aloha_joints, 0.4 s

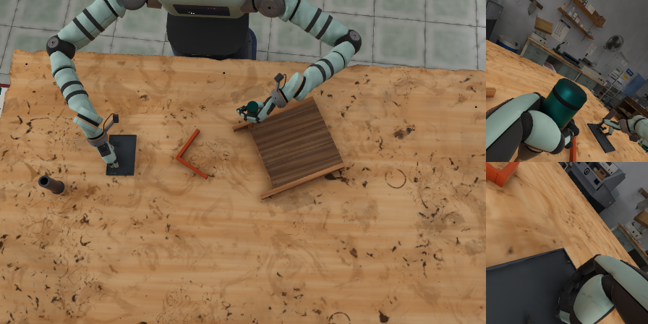R joints 71 69 -43 90 91 -68 32, 675 -282 2, 0 1 -100, 92 38 0, 0, tips 15 33 90, 16 44 91, 6 36 59. L joints 41 74 -8 122 -84 38 -124, 534 147 177, -12 -97 -20, -99 10 12, 0, tips 12 -43 100, 19 -40 102, 4 -31 96. Torso joints 82. Base. Camera 1035 175 1466, -25 -1 -97, -5 100 1
[0.720, 1.295, -0.141, 2.131, -1.472, 0.662, -2.165, 0.00, 0.012, -0.043, 0.100, 0.019, -0.040, 0.102, 0.004, -0.031, 0.096, 1.239, 1.201, -0.742, 1.563, 1.584, -1.192, 0.551, 0.00, 0.015, 0.033, 0.090, 0.016, 0.044, 0.091, 0.006, 0.036, 0.059, 0.082, 0.000, 0.000, 0.000]

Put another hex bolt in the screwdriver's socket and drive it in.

[0.718, 1.293, -0.140, 2.131, -1.471, 0.660, -2.166, 0.00, 0.016, -0.051, 0.097, 0.016, -0.030, 0.097, 0.004, -0.030, 0.096, 1.239, 1.201, -0.742, 1.563, 1.583, -1.192, 0.550, 0.00, 0.015, 0.034, 0.090, 0.016, 0.042, 0.090, 0.006, 0.036, 0.058, 0.082, 0.000, 0.000, 0.000]
